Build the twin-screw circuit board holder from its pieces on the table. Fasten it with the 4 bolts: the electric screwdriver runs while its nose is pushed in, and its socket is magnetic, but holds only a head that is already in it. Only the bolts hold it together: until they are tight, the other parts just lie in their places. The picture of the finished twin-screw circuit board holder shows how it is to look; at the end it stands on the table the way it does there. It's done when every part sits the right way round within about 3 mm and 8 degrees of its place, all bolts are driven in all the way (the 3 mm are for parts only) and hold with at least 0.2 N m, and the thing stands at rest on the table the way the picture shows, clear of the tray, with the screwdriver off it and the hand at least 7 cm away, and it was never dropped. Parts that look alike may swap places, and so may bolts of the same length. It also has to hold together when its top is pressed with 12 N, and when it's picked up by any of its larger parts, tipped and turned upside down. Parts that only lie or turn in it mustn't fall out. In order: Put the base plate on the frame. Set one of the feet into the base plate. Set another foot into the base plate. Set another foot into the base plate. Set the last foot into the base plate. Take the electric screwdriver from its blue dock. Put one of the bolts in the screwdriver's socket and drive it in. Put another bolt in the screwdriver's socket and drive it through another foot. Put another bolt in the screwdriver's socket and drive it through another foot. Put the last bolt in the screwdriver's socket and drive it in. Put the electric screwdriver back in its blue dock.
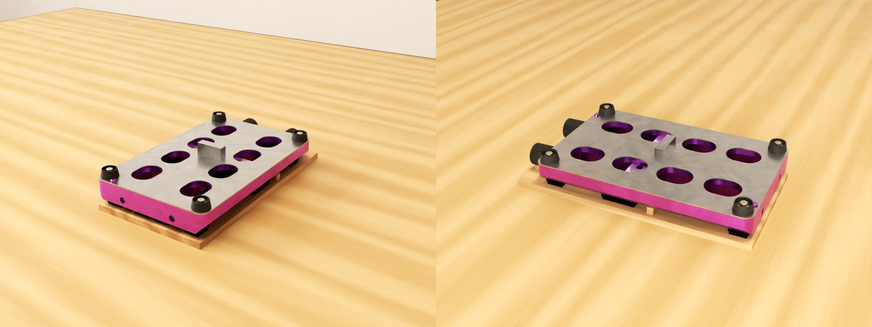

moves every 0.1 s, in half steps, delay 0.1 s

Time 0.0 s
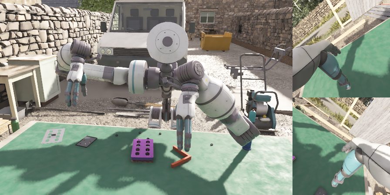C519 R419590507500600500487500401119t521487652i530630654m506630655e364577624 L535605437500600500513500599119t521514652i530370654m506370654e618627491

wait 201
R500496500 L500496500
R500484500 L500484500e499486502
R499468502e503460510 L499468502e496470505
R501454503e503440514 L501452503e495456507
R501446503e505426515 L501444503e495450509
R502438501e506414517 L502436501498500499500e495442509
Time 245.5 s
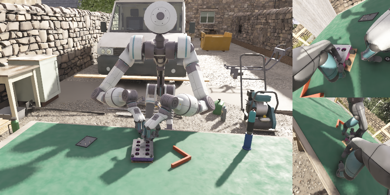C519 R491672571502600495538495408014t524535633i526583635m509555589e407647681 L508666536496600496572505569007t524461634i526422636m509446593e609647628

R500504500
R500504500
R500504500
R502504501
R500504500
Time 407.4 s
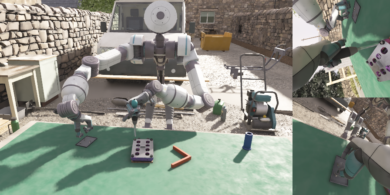C519 R408665549502600503547496588009t524537633i526579635m509554593e407576623 L487624521507540409600502509000t584381598i530461590m507460573e603639619

R498526499t500502500i500498500
R500518500t500503500
R500510500t500499500
Rt500502499i500497499m500500498
Rt500505498i501494498m500499496
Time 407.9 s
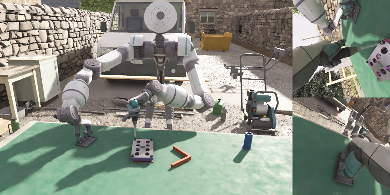C519 R408671548502600503547496588005t524540633i527575635m509554593e409580622 L487624521507540409600502509000t584381598i530461590m507460573e603639619

Rt500507497i501493497
Rt500501501i500503501m500500502
Ri499505502
hold
hold
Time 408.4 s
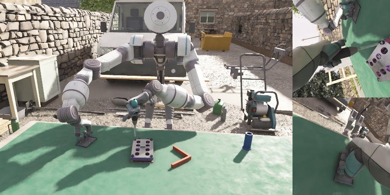C519 R408671548502600503547496588000t524543633i527573635m509554592e409580622 L487624521507540409600502508000t584381598i530461590m507460573e603639619

hold
R501502503
R501504503
R501504503
R499504502
R500504500
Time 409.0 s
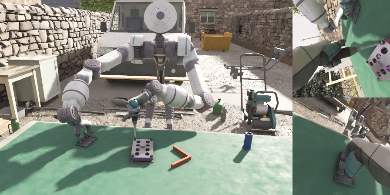C519 R408672549502600503547496588002t524542633i527574635m509554593e409580622 L487624521507540409600502508000t584381598i530461590m507460573e603639619

R500504500
R500504500
R500504500
R500506500
R502504501
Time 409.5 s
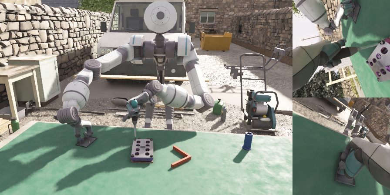C519 R408673549502600503547496588002t524542633i527574635m509554593e410581622 L487624521507540409600502509000t584381598i530461590m507460573e603639619

R500500500
Rt500499500
R500500500
hold
hold
hold
Ri500501501
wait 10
Ri499501500
hold
Ri499501501
hold
Rt500503500i500498500
Rt500505500i501495500
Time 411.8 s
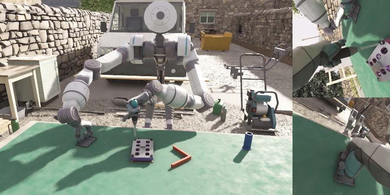C519 R408673549502600503547496588003t524541633i527575635m509554593e410581622 L487624521507540409600502508000t584381598i530461590m507460573e603639619

hold
Rt500504500i501495500
Rt500503500i500495500
Rt500503500i500495500
Rt500503500
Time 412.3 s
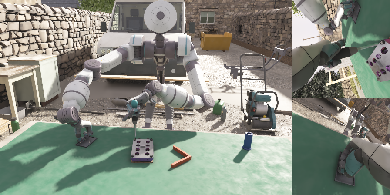C519 R408673549502600503547496588000t524547633i528568635m509554593e410581622 L487624521507540409600502508000t584381598i530461590m507460573e603639619

R500502500t500501500i500501500
Rt500502499i500498499m500500499
Rt501503498i501497498m500499496
hold
Rt500502499m500500496
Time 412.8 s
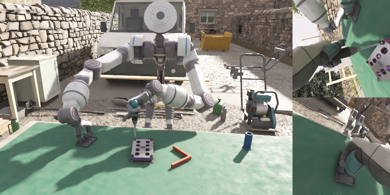C519 R408673549502600503547496588000t524549633i528566635m509554592e410581622 L487624521507540409600502508000t584381598i530461590m507460573e603639619

Ri500497499m500500496
Rm500500496
Rm500500496
Re495518507
Rm500501498
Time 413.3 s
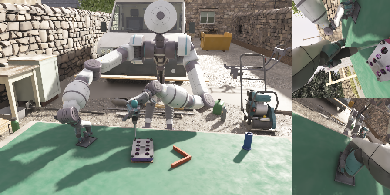C519 R408673549502600503547496588000t524549633i528565635m509554585e410581622 L487624521507540409600502508000t584381598i530461590m507460573e603639619

R499502502m500501498
Ri500498500
hold
hold
hold
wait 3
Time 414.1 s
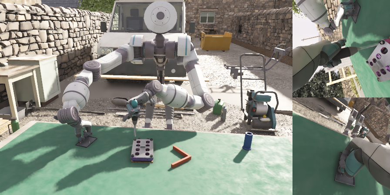C519 R408673549502600503547496588000t524549633i528565635m509555582e409583623 L487624521507540409600502508000t584381598i530461590m507460573e603639619

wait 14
Rt501503498
hold
hold
hold
hold
R504494500 L500496500
R509486499t501503499 L499492497
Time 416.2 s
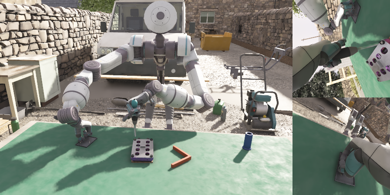C519 R408673549502600503547496588000t524549633i528564635m509555582e409583623 L487624521507540409600502508000t584381598i530461590m507460573e603639619

R518474496499502497500 L500486494
R527466495496504494500 L499484491
R541462494489506489500 L499480487
R549464495485508484500 L496478482501502503500
R552466494480512480500 L497472475500502504500
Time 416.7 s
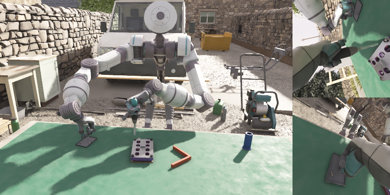C519 R415666547506600498550499587000t524549633i528565635m509555582e405579626 L487621518507540409600502508000t584381598i530461590m507460573e603637617

R553466490478514474500 L496472471502504507500
R551468489474514471500 L493470467502506507500
R551474489474514471500 L493472467501506509500
R551478489474516471500 L492472469500508511500
R549480489473516469500 L492472471500508511500
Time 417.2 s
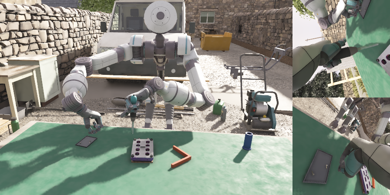C519 R429658544524594477560504580000t524549633i528565635m509555582e392578636 L485614511501540408600508505000t584381598i530461590m507460573e602632613

R547480488473516469500 L492468469498510510500
R547484490473514470500 L490470471498510510500
R545484487473514470500 L489468472499512508500
R544486486473516470500 L485468477499512508500
R544486486473516470500 L482468480498514506500
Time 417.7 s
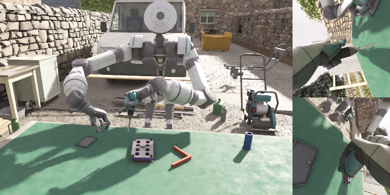C519 R440654540539581456569506572000t524549633i528565635m509555582e384583648 L482608504491538408599516497000t584381598i530461590m507460573e602627608

R544486486473516470500 L475470486499514504500
R544488486473514470500e486532537 L474468490500514500500
R544490486474516471500 L470470500500516496500
R544490486474516471500 L471474504500514494500
R546492485473516470500 L471480510501512492500
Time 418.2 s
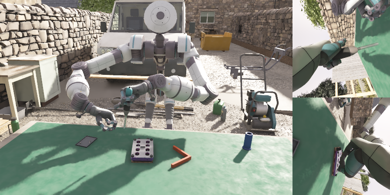C519 R453649535548557433580502559000t525549633i528565635m509555582e380590657 L474600501479536409597516484000t584381598i530461590m507460573e603616602

R547490483473516470500 L468484516502512488500
R547490483473516470500 L471484521501510485500
R543490482474516471500 L474488524503508486500
R543490482476514474500t500504498 L474494529504506489500
R537488482480512480500 L478494524503504493500
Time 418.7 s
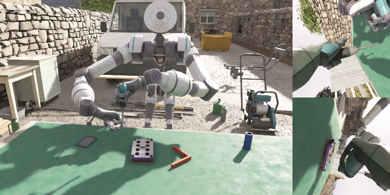C519 R464645530549529418587493549000t525549633i528564635m509555582e381604664 L467597505476538411597506476000t584381598i530461590m507460573e601607597

R534488483483510483500 L481500521502504494500
R525490486490508488500t501503498 L489500513
R516494491494504493500i500498499 L495498509503502497500
R508494495497502497500 L498498506
hold
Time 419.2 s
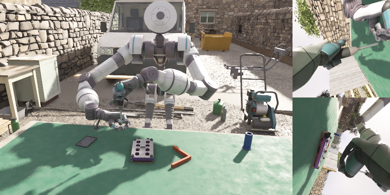C519 R470642526546516413589488544000t524549633i528564635m509555582e386613665 L464597509475540412597503474000t584381598i530461590m507460573e599606596

hold
R499500502498500499500
hold
hold
hold
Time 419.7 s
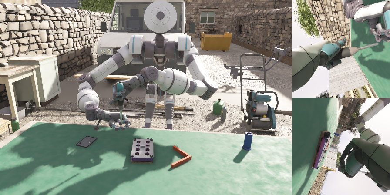C519 R470642526546515412589488544000t524549633i528564635m509555582e387614665 L464597509475540412596503474000t584381598i530461590m507460573e599605596

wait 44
Rt501504498
hold
hold
hold
hold
hold
hold
hold
hold
hold
L502500501
L504502501
L507506505
L511512506
L512516507
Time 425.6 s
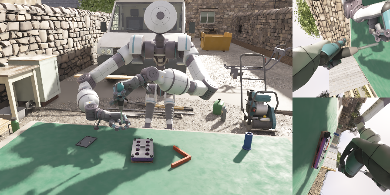C519 R470642526546515412589488544000t524549633i528564635m509555582e387614665 L464597509475540412596503474000t584381598i530461590m507460573e600606596

L511518506
L507516505
L503514503
R500498500 L501510503
L499508502
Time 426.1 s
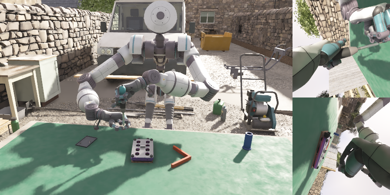C519 R470642526546515412589488544000t524549633i528564635m509555582e387614665 L466602510475540412596503474000t584381598i530461590m507460573e602608598

L500506500
L500506500
L500506500
L500506500
L500506500
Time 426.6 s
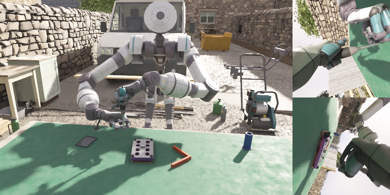C519 R470642526546515412589488544000t525549633i528564635m509555582e387614665 L466604510475540412596503474000t584381598i530461590m507460573e602609598

L500508500
L500510500
L500510500
L500510500
Rt499504498 L500510500
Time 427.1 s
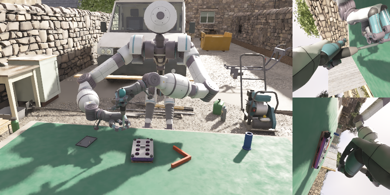C519 R470642526546515412589488544000t526549633i528565635m509555582e387614665 L466606510475541412596503474000t584381598i530461590m507460573e602610598

L500512500
hold
L500510500
R500496500497500501500
R500496500496500500500 L502510501
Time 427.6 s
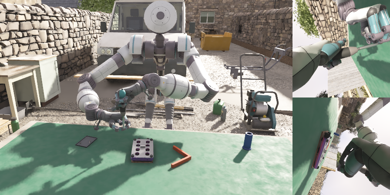C519 R470642526546515412589488544000t527549633i528565636m509555582e387615665 L466607510475541412596503474000t584381598i530461590m507460573e602610599

R500496500492500499500t497504498
R501496498488500498500
R501496498485500499500
R501498498485500499500
R501496498488500498500
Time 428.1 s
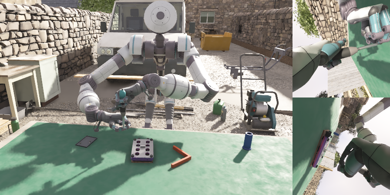C519 R471642526546507412589491545000t527549633i528565636m509555582e388618666 L466607510475541412596503474000t584381598i530461590m507460573e602610599

R500496500492500499500
Rt497503498
L499506502
Ri501496498 L499502502
L499496502
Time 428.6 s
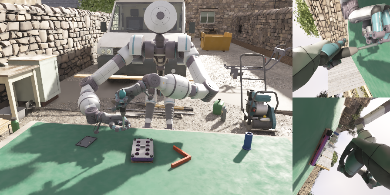C519 R471642526546501411589493546000t527549633i528565636m509555582e390621667 L466607510475541412596503474000t584381598i530461590m507460573e602610599

Rt496503498 L499492502
R500498500500500500500 L499490502
R500498500 L501492503
L500494504
hold
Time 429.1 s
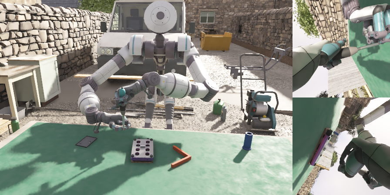C519 R470642526546501411589493546000t525549633i528565636m509555582e390621667 L466605510475541412596503474000t584381598i530461590m507460573e602609598

Rt499503499 L499496502
hold
hold
hold
L500498500500498500500
hold
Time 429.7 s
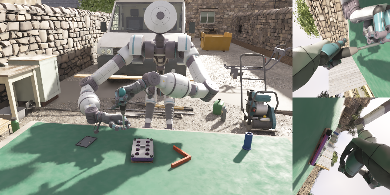C519 R470642526546501411589493546000t524549633i528565636m509555582e390621667 L466604510475540412596503474000t584381598i530461590m507460573e602610598

L499498502
hold
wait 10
L500496500
R502498501502500501500t500502499 L500494500
L502490501
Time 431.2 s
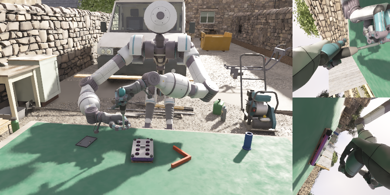C519 R471642526546501411589493546000t524549633i528565636m509555582e390621667 L466604510476540412597503475000t584381598i530461590m507460573e602610598

R500498500504500500500 L502490501
R499500502506500500500 L502488501
R499498502506500500500 L499486502
R499500502508500501500 L499482502
R499500502508500501500 L498480499
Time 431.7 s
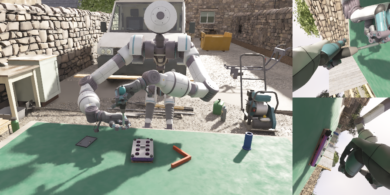C519 R471641526546505411589492545000t524549633i528565636m509555582e389619666 L466602510476540412597503475000t584381598i530461590m507460573e602609598

R498498499508500501500 L495480496
R500498500508500501500 L491482495
R500500500508500501500 L491486496
R502502501508500501500 L493488497
L494490498
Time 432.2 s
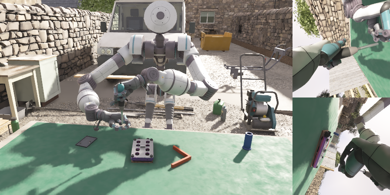C519 R470642526546512412589489545000t524549633i528565636m509555582e387616666 L465598509476540412597503475000t584381598i530461590m507460573e600607596

R502498501504500501500i501496497 L496492499
L497494501
L497496501
hold
hold
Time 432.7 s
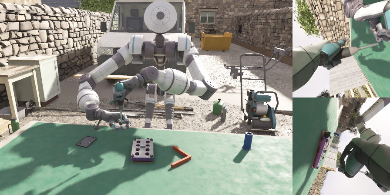C519 R471642526546515412589488544000t524549633i528565636m509555582e387615665 L464597509476540412597503475000t584381598i530461590m507460573e599606596

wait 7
Rt501502500
hold
hold
hold
hold
